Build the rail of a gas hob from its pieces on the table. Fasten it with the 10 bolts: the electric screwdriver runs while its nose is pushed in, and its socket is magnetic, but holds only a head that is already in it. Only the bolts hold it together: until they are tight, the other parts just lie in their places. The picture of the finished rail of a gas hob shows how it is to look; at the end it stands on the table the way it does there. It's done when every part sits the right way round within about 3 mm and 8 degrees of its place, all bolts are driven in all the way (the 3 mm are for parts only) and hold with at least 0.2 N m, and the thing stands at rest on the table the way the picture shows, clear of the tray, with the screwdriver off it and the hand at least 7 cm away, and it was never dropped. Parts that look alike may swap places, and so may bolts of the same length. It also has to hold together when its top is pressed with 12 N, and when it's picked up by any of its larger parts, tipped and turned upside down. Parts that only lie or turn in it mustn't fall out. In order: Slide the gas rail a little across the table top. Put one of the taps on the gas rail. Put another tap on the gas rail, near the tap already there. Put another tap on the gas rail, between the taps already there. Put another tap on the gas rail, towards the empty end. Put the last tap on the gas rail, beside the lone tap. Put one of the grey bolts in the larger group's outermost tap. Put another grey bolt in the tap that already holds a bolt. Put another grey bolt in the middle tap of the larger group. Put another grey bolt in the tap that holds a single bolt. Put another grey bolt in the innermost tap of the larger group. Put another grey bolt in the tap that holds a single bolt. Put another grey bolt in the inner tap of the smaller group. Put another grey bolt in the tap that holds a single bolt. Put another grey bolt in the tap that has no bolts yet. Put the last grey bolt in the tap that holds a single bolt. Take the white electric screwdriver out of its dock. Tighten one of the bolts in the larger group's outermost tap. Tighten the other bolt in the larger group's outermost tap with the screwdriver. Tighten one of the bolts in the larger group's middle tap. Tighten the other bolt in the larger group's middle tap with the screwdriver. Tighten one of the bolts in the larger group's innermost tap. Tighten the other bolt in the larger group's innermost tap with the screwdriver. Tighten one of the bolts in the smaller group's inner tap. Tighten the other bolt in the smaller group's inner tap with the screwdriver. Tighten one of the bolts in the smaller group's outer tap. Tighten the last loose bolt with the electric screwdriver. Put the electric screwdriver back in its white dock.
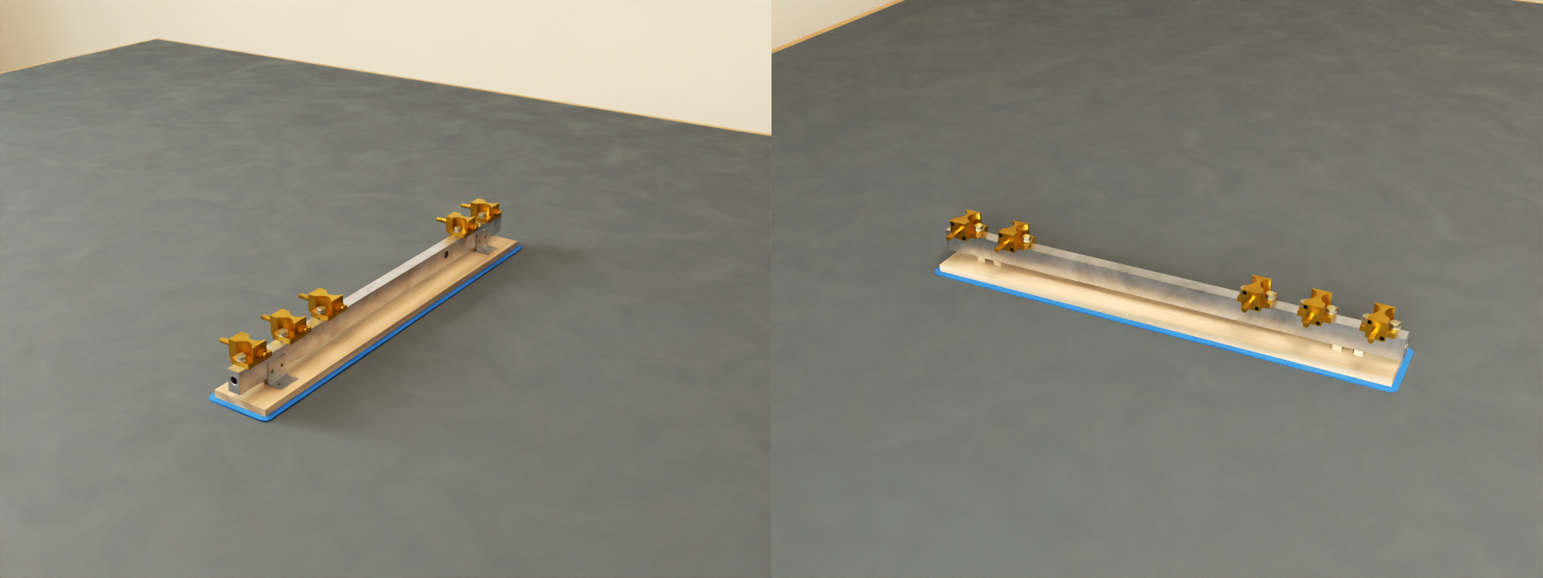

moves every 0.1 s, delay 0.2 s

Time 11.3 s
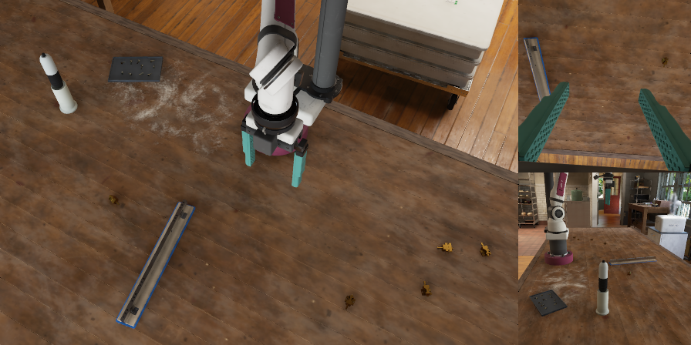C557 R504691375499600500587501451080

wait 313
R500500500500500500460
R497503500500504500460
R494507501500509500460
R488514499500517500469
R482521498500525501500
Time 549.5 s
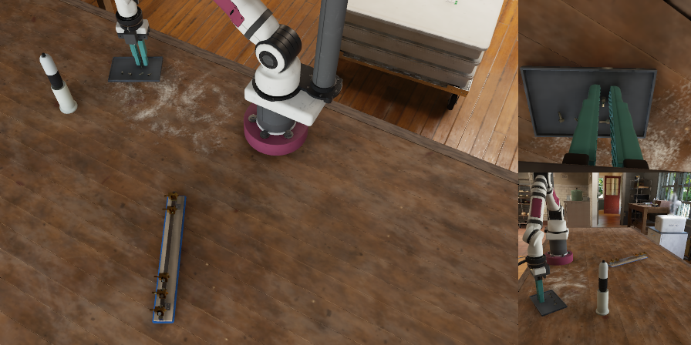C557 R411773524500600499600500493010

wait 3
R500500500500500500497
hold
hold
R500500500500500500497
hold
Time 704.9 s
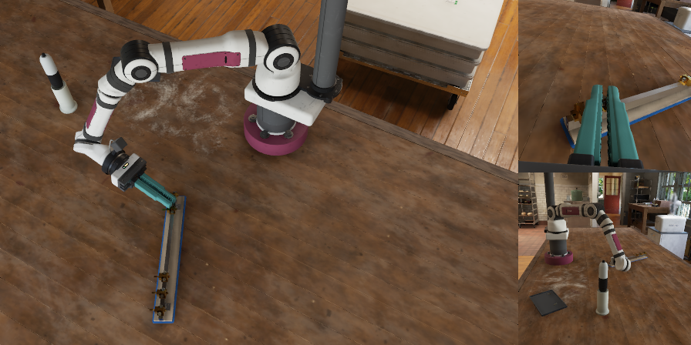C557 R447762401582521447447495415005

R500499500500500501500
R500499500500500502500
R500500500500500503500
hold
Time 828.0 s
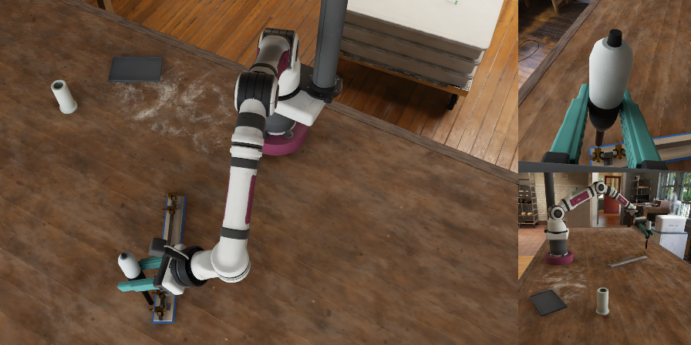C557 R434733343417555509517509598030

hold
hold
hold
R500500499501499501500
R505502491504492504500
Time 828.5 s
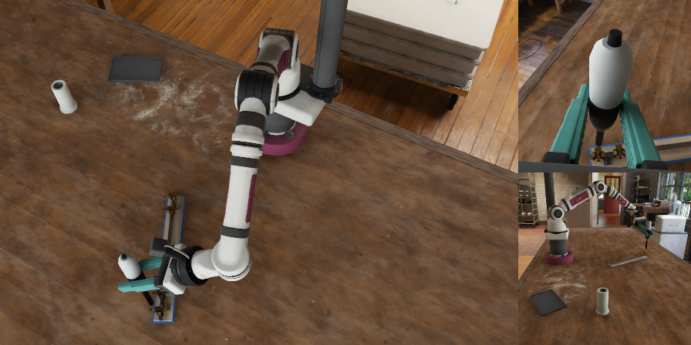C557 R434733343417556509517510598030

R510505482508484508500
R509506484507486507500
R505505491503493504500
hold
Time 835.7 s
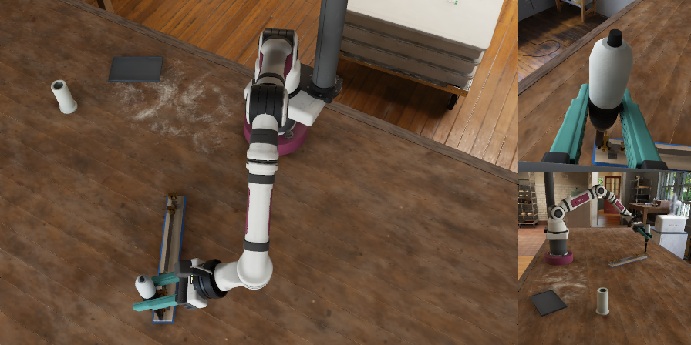C557 R439740336412547497497501600030

R501501500
hold
hold
hold
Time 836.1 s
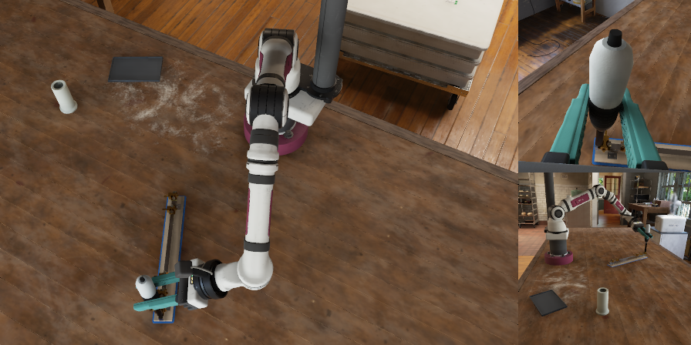C557 R440740336412547497497501600030

hold
hold
hold
hold
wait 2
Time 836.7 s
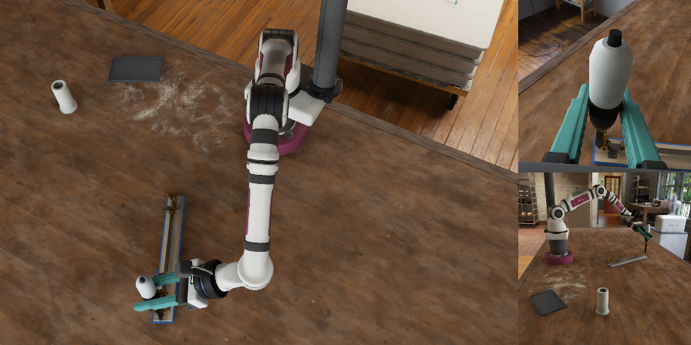C557 R440740336412547497497501600030

R500501501
R500501502
hold
R500502502
hold
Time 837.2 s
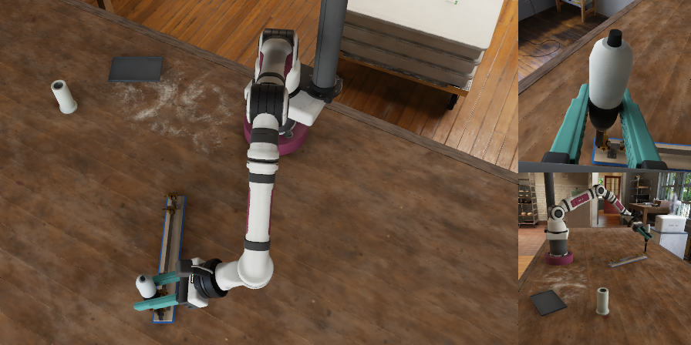C557 R440740336412547497497501600030

hold
hold
R501502500
hold
hold
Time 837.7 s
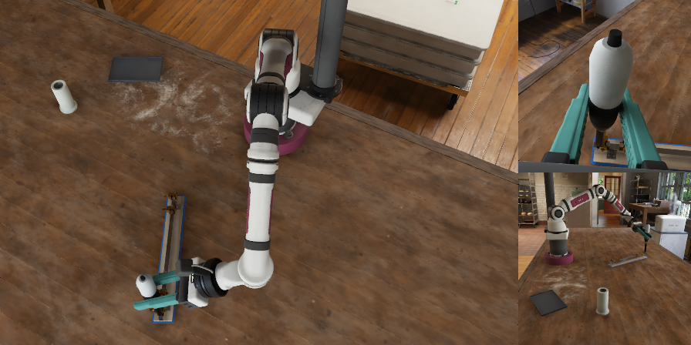C557 R440740336411546497497501600030

R500502499
hold
R501503500
R501504500
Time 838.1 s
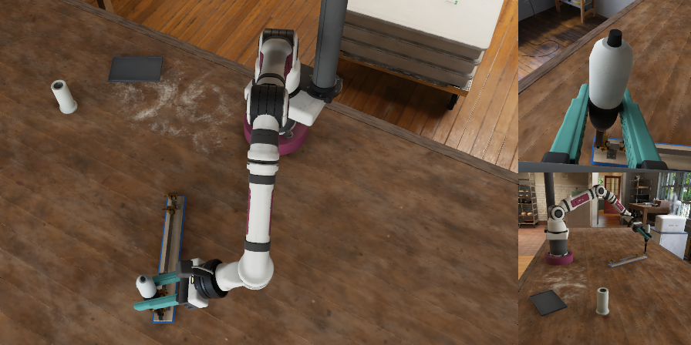C557 R440740336411546497497501600030

R501504500
R501504500
hold
R500504501
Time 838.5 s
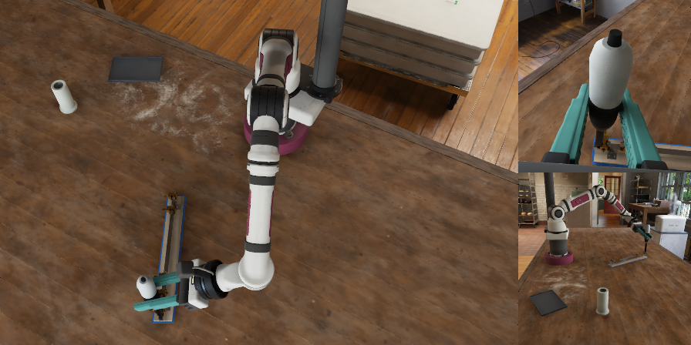C557 R440740336411546497497501600029

R500504500
hold
R501503500
hold
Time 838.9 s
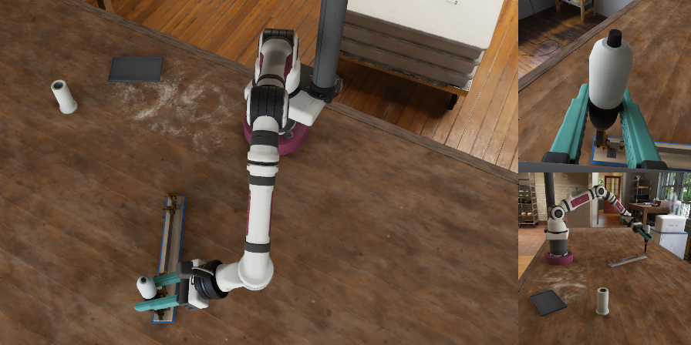C557 R440741336411546497497501600029

hold
R501504499
hold
hold
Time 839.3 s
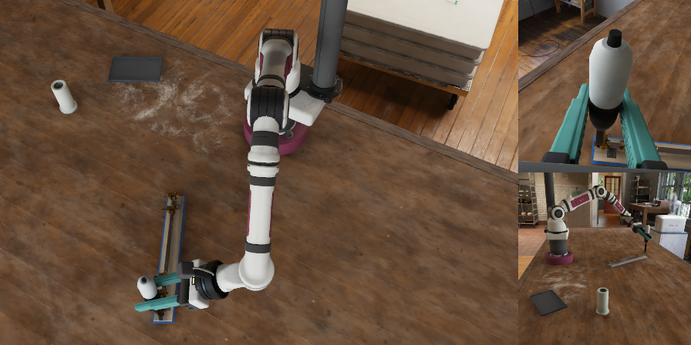C557 R440741336411546498497500600029

hold
hold
hold
hold
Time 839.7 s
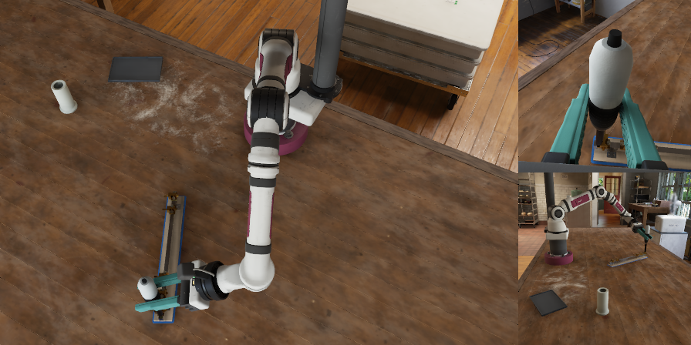C557 R440741336411546498497500600029

hold
R500502500
hold
R500503500
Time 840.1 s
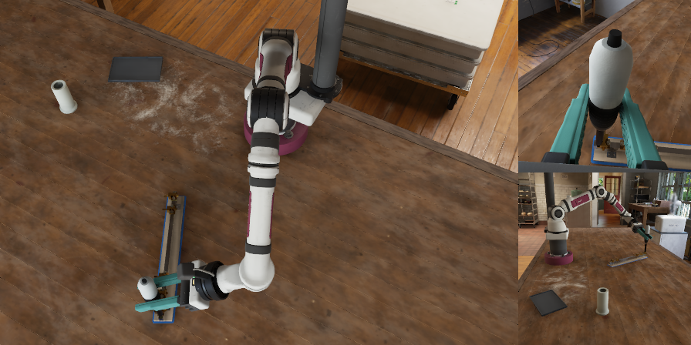C557 R440741336411546497497500600029

R500504500
hold
hold
R500504500
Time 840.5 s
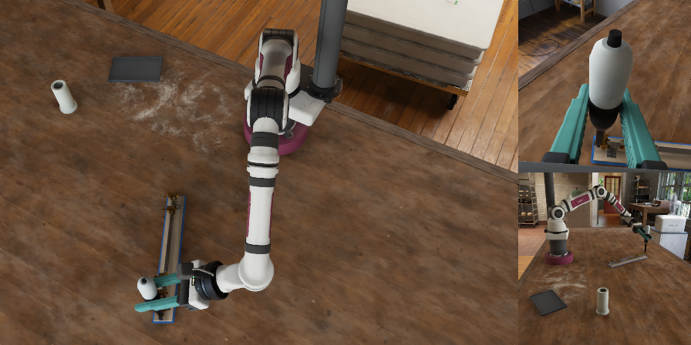C557 R440742336411546497497500600029

hold
hold
hold
R501503500
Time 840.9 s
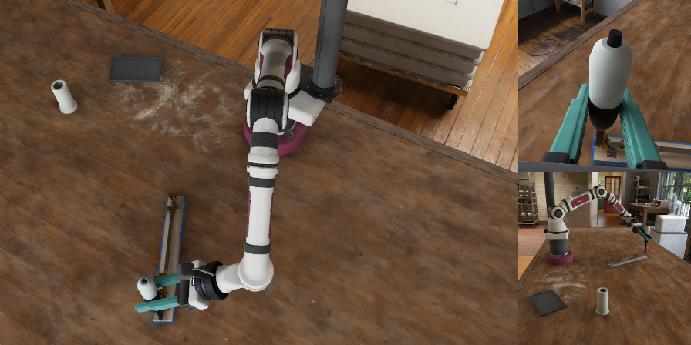C557 R440742336411546497497501600029

hold
hold
hold
hold
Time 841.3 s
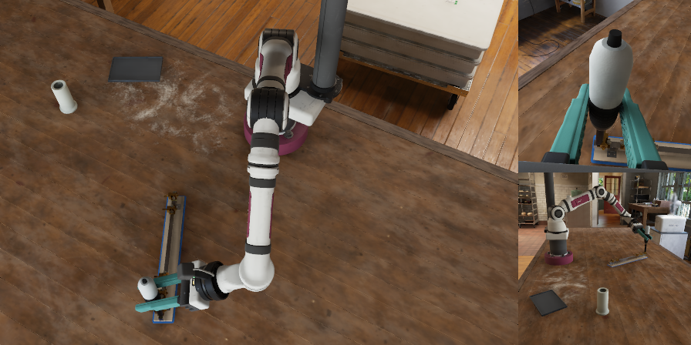C557 R440742336411546497497500600029

R500503500
hold
hold
hold
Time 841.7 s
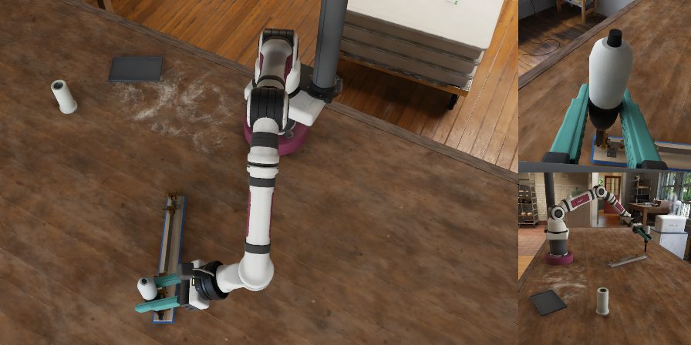C557 R440742336411546497497500600029

hold
hold
hold
hold
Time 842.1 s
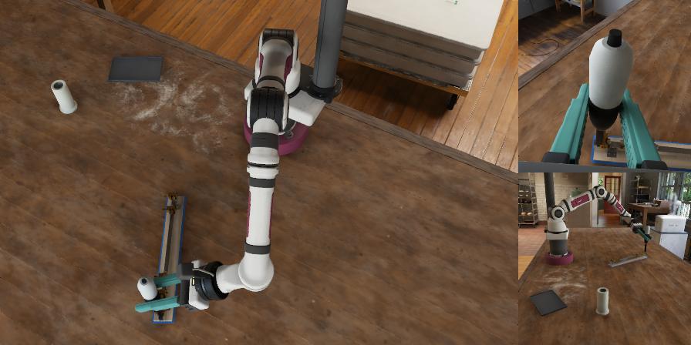C557 R440742336411546497497501600029

hold
hold
hold
hold
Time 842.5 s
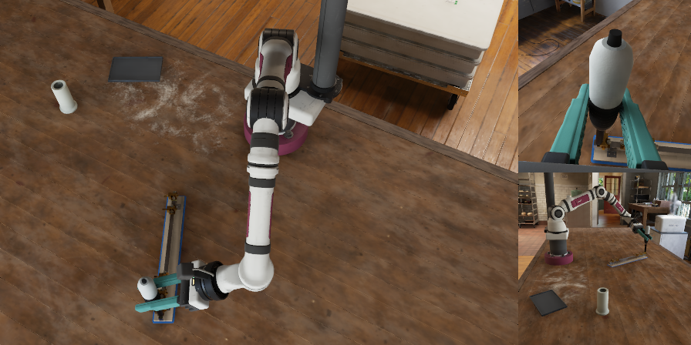C557 R440742336411546497497501600029

hold
hold
hold
hold
hold
